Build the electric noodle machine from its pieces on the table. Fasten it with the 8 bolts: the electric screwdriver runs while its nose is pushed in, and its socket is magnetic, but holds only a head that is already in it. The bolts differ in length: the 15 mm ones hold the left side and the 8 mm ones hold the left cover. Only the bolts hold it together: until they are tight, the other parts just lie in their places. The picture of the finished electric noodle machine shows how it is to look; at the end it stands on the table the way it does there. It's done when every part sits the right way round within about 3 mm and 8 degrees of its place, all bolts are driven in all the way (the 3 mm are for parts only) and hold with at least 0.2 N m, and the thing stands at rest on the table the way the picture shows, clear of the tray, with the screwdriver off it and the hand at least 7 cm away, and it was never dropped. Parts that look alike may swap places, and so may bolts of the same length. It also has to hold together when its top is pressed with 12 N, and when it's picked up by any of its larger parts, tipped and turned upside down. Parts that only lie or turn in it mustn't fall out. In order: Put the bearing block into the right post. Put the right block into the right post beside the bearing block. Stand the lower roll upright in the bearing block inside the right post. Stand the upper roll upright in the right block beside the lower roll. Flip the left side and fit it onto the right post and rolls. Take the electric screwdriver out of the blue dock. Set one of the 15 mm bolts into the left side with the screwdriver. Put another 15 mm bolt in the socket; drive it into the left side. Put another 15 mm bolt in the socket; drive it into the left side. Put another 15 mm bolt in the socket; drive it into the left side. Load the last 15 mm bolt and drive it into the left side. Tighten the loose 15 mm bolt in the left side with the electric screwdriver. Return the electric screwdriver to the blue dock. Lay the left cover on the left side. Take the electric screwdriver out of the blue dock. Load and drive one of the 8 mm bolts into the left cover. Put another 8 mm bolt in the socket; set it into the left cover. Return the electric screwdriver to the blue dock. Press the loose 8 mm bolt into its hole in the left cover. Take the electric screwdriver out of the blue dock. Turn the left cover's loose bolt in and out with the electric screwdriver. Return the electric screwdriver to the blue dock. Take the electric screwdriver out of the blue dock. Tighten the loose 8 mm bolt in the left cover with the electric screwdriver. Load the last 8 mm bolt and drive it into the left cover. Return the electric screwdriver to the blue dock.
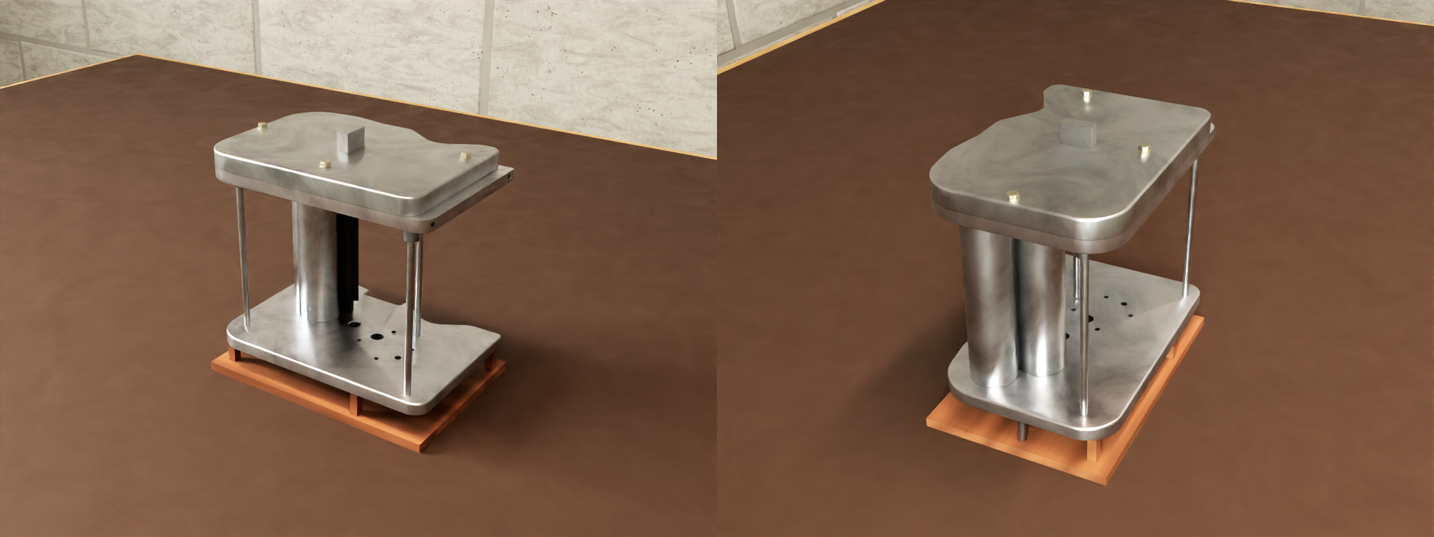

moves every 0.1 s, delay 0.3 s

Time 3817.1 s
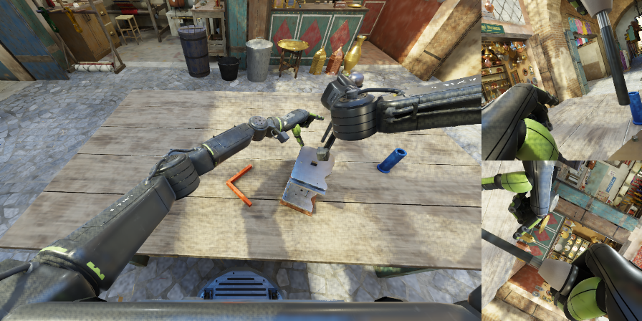C550 R575563356584529546451504587000t515542623i521548625m504543622r488547621l473546607e605510280 L565603372575566504444567450071t515512623i515396624m506457574r490459566l479461559e461582307 E500550

R518479504500491500500 L476503499488501504500t501487485i500509490
R520475505500490500500l499499500 L469504499485502505500t500490485i500510484
R519475504500490500500 L465506501483503505500t501489490i501510484
R513480503500492499500 L464507501481503506500t501484496i501509491
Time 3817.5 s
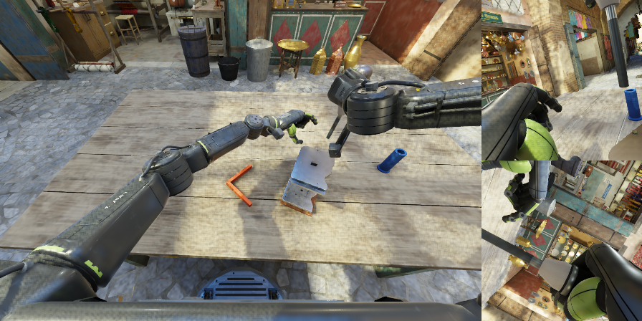C550 R579559358581528552445504584000t515542623i521548625m504543622r488547621l473546607e609511275 L560604372573568498442560445044t516492620i515411625m506457574r490459566l479461559e457580309 E500550

R507487502500495499500 L465507501481502506500i501510497
R502493501500497500500 L466507501482500507500t501489499i501509499
L467508501483499507500t501497499i502512499
L469507500484498508500i501505500
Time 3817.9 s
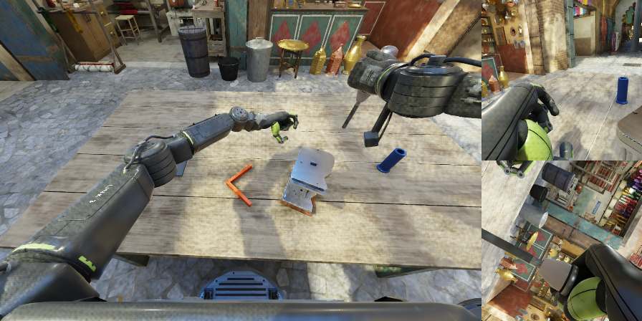C550 R584552356574527561435505576000t515542623i521548625m504543622r488547621l473546608e617516258 L544610368567570477436539434020t517475607i516425608m506457574r490459566l479461559e447577309 E500550

L469507499484496509500t500498500i501505500
L470506499484495510500t499504500i500502499
L470507499484494511500t500498497i501509496m500500498r500500498l500500498
L471506499485494511500t501490495i502515493m500500497r500500497
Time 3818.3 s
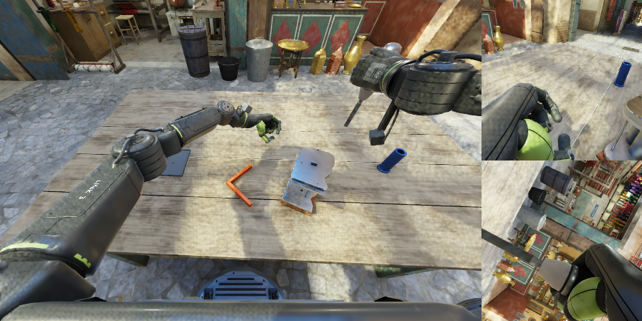C550 R586550360573527563434505575000t515542623i521548625m504543622r488547621l473546608e620515260 L532612372560569461435514425008t518469606i518436608m506457574r490459566l479461559e444571313 E500550

L471506498485494510500t502485493i503516492m500500497l501500497
L472505499485494510500t501489496i501508497m500500497r500500497e500488502
L473506499486493511500t499506504i498490506m500500502r500500502l500500502
L473505499487491511500i498490505m500500502r500500502l500500502
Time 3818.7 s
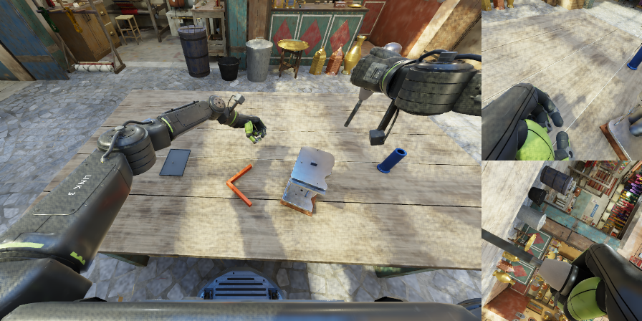C550 R585551357573527563434505575000t515542623i521548625m504543622r488547621l473546608e618517256 L516617368553567448443483419000t518462602i520449602m506457571r490459563l479461557e437567311 E500550

L472505499488490511500
L472505498489489511500m500500502r500500502l500500501
L474505497490489511500
L475504496491488512500
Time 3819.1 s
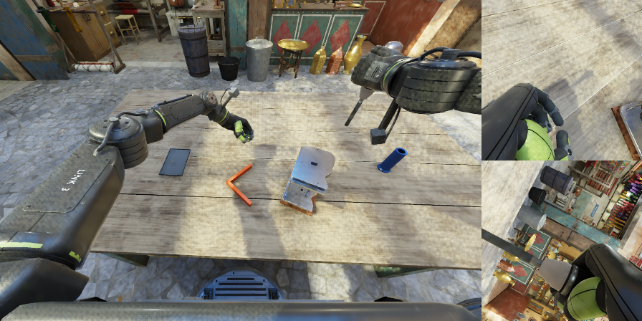C550 R586549360573527563434505575000t515542623i521548625m504543622r488547621l473546608e620515260 L508617372550564442456461419002t517466605i518441607m506457573r490460565l479461558e437561314 E500550

L475504496491488512500
L474504497491488512500
Rl499499500 L474504496490488512500e499490500
Re499496503 L473504496491488512500
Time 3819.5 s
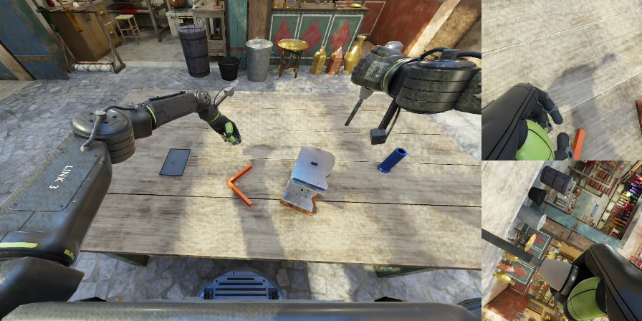C550 R586549360573527563434505575000t515542623i521548625m504543622r488547621l473546608e620515260 L497619371550564442479444420004t517467606i518439608m506457574r490460566l479461559e432557314 E500550

L473504496492487511500
L474503497493487511500
L475505497493486512500
L477503498495486512500
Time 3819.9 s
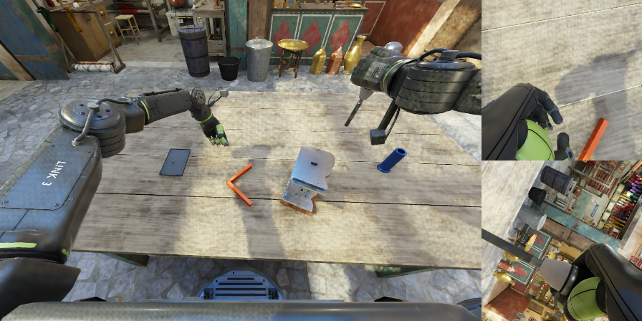C550 R585551357573527563434505575000t515542623i521548625m504543622r488547621l473546608e618517256 L484624367549565442504432427005t517467606i518439608m506457574r490460566l479461559e429554311 E500550

L478504497496486512500
L478504497497485512500e495497499
L478504498498485512500
L479504497498485512500
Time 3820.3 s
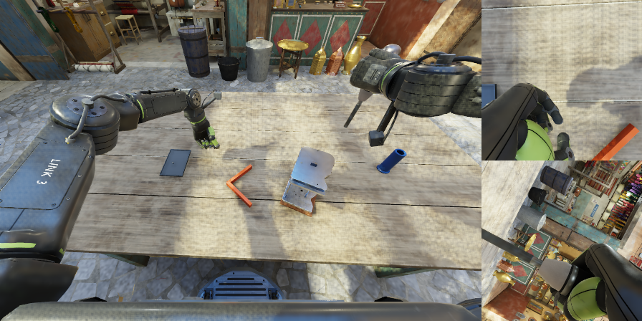C550 R587550360573527563434505575000t515542623i521548625m504543622r488547621l473546608e620516260 L476626370550568447531429437005t517467606i518439608m506457574r490460566l479461559e428550314 E500550

L480504497497485512500e499501500
Re498502500 L480502497497485512500
L479504497498485512500
Rl500498499 L478505496498485512500
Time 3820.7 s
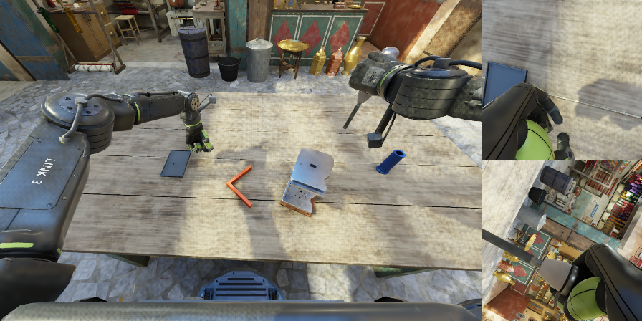C550 R587551361572527564433505574000t515542623i521548625m504543622r488547621l473546608e622515261 L467628368548576456557434450005t517467606i518439608m506457574r490460566l479461559e427548312 E500550

L478500498498485511500e502502500
L479504496499485512500e500507500
L480505496500485512500
L481504496502485512500
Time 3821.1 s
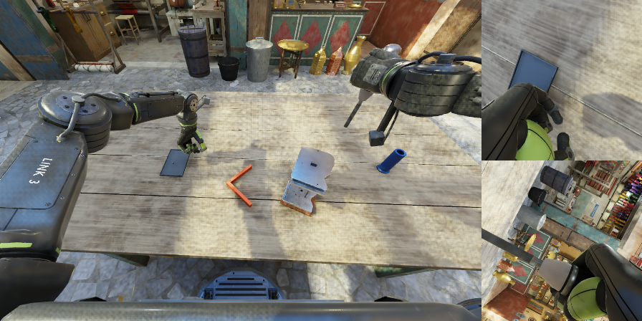C550 R585552357573527563434505575000t515542623i521548625m504543622r488547621l473546608e618518256 L456631366543582463576445467005t517467606i518439608m506457574r490460566l479461559e424550310 E500550

L481502496503485512500e498502500
L481503496503485512500
Rl499499500 L480504497504485512500
Ri497478488 L481505497504486513500e501507500
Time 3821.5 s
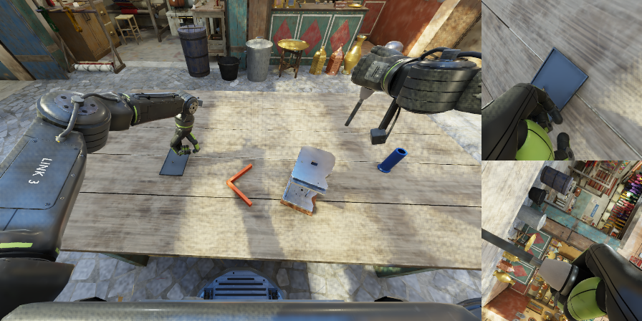C550 R587549360573527563434505575000t515542623i521548625m504543622r488547621l473546607e620515260 L450631368536590474590460485005t517467606i518439608m506457574r490460566l479461559e425548313 E500550

L482503496504486512500
L482504496504485512500e503511501
Re499497502 L481503497504485512500
L482504498503486512500
